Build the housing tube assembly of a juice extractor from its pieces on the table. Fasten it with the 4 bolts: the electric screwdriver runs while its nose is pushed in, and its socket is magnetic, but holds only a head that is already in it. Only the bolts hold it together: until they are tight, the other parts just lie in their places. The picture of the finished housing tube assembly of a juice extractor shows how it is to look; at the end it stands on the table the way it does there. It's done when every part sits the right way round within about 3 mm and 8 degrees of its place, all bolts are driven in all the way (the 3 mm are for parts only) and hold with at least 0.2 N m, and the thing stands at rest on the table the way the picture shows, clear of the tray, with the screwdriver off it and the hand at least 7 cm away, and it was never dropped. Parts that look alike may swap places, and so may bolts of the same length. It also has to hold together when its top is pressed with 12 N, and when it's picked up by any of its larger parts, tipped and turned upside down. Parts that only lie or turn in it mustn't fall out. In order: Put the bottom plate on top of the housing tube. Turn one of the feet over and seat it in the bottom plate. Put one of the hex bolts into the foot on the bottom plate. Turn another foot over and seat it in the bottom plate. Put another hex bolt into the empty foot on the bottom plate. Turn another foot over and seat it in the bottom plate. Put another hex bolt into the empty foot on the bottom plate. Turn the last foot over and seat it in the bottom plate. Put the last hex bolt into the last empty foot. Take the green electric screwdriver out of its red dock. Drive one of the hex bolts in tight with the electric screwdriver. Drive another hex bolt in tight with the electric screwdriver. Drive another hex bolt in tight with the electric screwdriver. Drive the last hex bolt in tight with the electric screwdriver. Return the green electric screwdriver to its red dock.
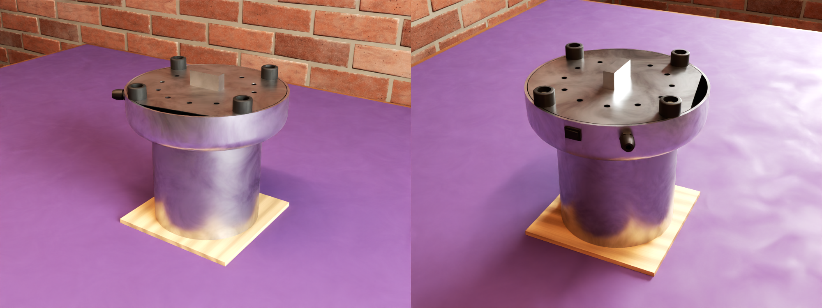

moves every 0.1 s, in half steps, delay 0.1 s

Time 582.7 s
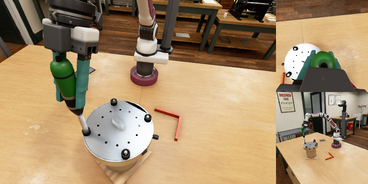C543 R470558301488595472408500540035

R495506507494500498500
R496506505496500499500
hold
hold
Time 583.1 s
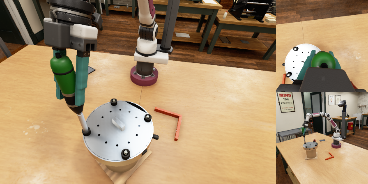C543 R469558302490594468408504540035

hold
R500508500
hold
hold
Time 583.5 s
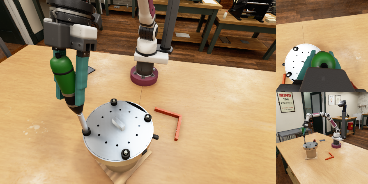C543 R469558302489594468408504540035

hold
hold
hold
R498508499
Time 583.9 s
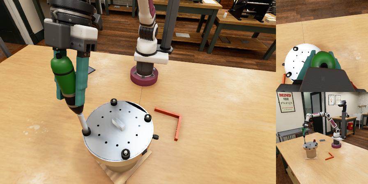C543 R469558302489594468408503540035

hold
hold
hold
hold
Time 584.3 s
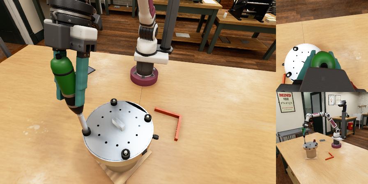C543 R469558302490594468408504540035

R500508500
hold
R500508500
R498508499
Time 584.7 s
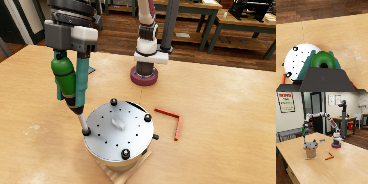C543 R469559302489594468408503540035

hold
hold
hold
hold
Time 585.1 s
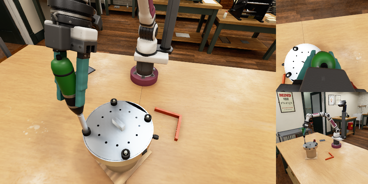C543 R469559302490594468408504540035

hold
hold
hold
hold
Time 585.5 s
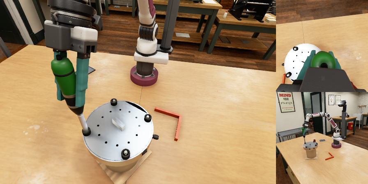C543 R469559302490594468408504540035

hold
hold
hold
hold
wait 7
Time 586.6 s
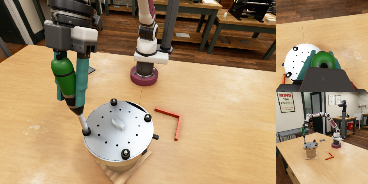C543 R469559302490594468408504540035

hold
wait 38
R500504500
R500502500
R500496500
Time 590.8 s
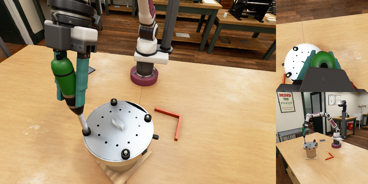C543 R469559302489594468408504540035

R500488500
R500480500
R505470498500498500500
R516468491
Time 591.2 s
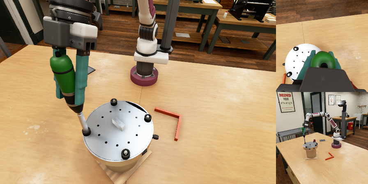C543 R469556302489594468408503540035

R530472481500494500500
R547478471500490500500
R565484462500488500500
R581488455498486499500
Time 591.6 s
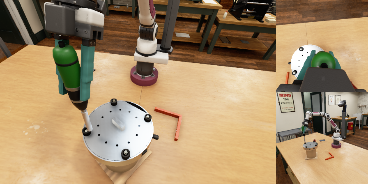C543 R477551298491594468407503535035

R585488455498486499500
R577488460498486499500
R561490467498488499500
R541494477498492499500
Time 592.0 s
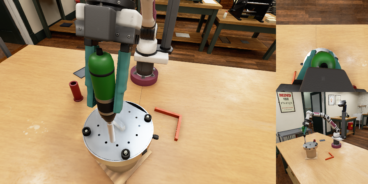C543 R493549289494594467404503526035

R523498485500496500500
hold
R503498499
hold
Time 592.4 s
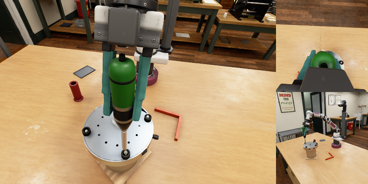C543 R498549287495594467403503524035

hold
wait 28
R499502502498500499500
R500508506496500499500
R500516511494500500500
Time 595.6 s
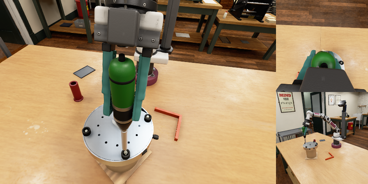C543 R497549287495594465403504524035

R501520513492500499500
R501522513494500500500
R500520513496500500500
R499512508
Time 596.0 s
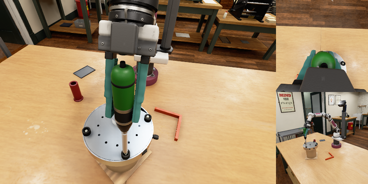C543 R497554289495592461403505524035

R500506504
hold
hold
hold
hold
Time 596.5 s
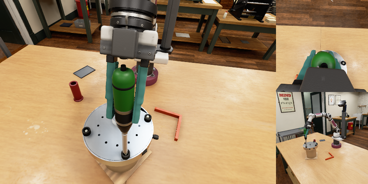C543 R497555290495592461403505524035

hold
hold
hold
R502498501
hold
hold
R500498500
hold
hold
R500498500
hold
hold
R500498500
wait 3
R500504500
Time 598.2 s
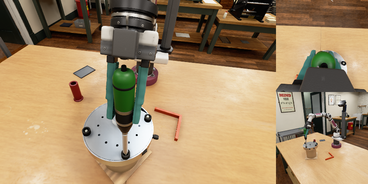C543 R498555290495592461403505524035

R502508501
R502510501
R499510502
R497512501
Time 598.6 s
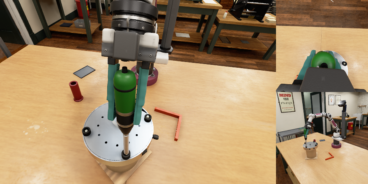C543 R498556290496591460403506523035

R497512501
R498512499
R502512501
hold
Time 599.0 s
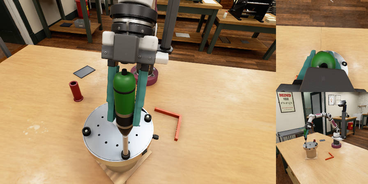C543 R498557290495591460403505524035

R499510502
hold
hold
hold
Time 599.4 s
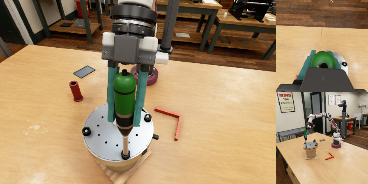C543 R498557290495591459403505523035

hold
hold
hold
hold
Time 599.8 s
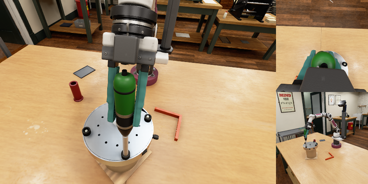C543 R498557290495591459403505523035

R500510500
R499510497506500500500
R500510494508500501500
R499508491511500500500
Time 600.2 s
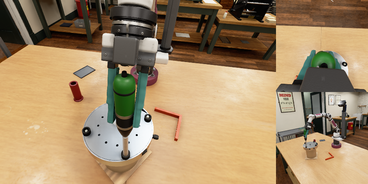C543 R498557289495592461403505523035

R497510490
R497510490508500501500
R499508491506500500500
hold
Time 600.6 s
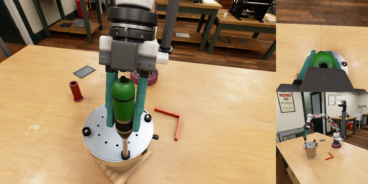C543 R498558287495594466403504524035

hold
hold
R501508498
hold
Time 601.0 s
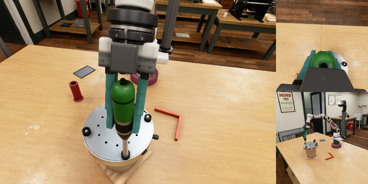C543 R498558287496594467403504524035

hold
R499508497
hold
hold
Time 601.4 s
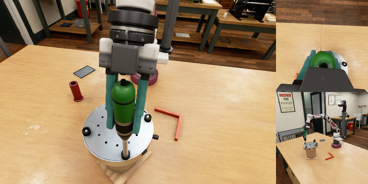C543 R498558287495594467403504524035

R500508500
hold
hold
hold
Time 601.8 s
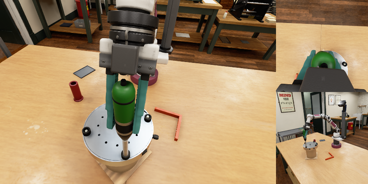C543 R498558287495594466403503524035

R501508498
hold
hold
R499508497
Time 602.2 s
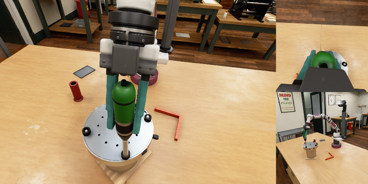C543 R498558287495594467403503524035

hold
R500508500
hold
hold
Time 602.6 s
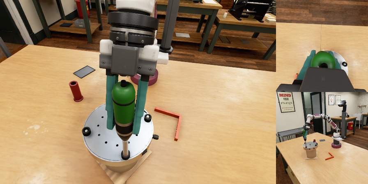C543 R498559287495594466403503524035

hold
R501508498
hold
hold
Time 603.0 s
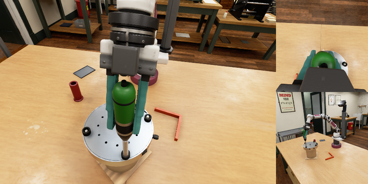C543 R498559287495594467403503523035

hold
hold
hold
hold
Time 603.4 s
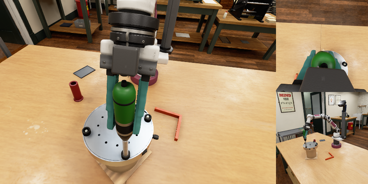C543 R498559287495594467403503524035

hold
hold
hold
hold
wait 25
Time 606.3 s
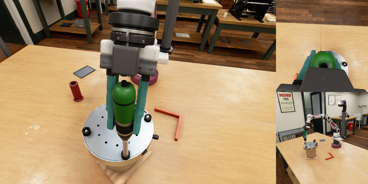C543 R498559287495594467403503524035

hold
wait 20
R501504498
R501500498
R500494500
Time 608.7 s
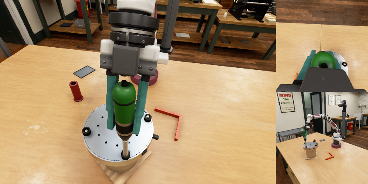C543 R498559287495594467403503524035

R500486500
R500478500
R504470508500502500500
R506470517500506500500
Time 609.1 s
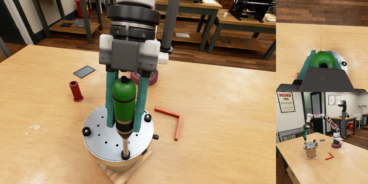C543 R498556287495594467403503524035

R515472533500512500500
R527476553500518500500
R538480570500524500500
R543486584502528501500
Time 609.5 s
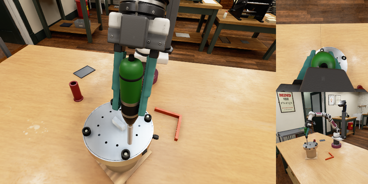C543 R501551293492594467405503531035

R543490586503530499500
R539490579503526499500
R531492561503522499500
R521494542503514499500
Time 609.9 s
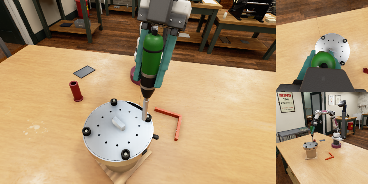C543 R509549309486594468413504549035

R512496524503508499500
hold
hold
hold
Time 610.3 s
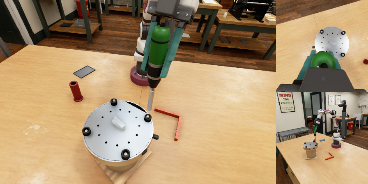C543 R512548315484594470417503555035

hold
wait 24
R500500500
R498506499
R496512499501500498500
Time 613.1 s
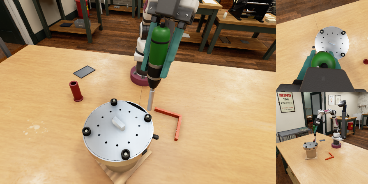C543 R512548315484594470417503555035

R494518500500500496500
R494522500500500496500
R494524500
R496520500501500498500
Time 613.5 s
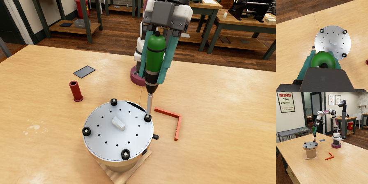C543 R511553315487595470417506555035

R497512501
R498504499
R500502500
hold
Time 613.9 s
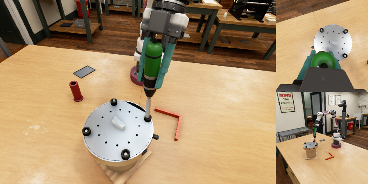C543 R510555314487595471417506555035

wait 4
R502496501
hold
hold
hold
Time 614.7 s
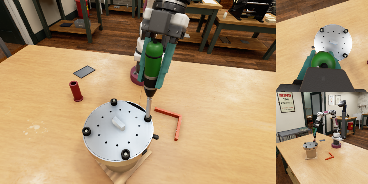C543 R510555315487595471417506555035

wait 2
R499502502
R500506500
R500508500
R500508500
R500508500
